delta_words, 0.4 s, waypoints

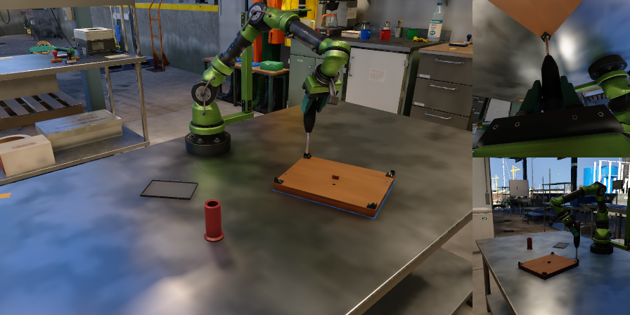R 230 335 1133, -16 83 53, -95 1 -30, 38. Camera 534, -1 40 91, 100 2 0

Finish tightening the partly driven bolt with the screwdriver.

R right 6 down 5 away 2 tipaway 0 close 10
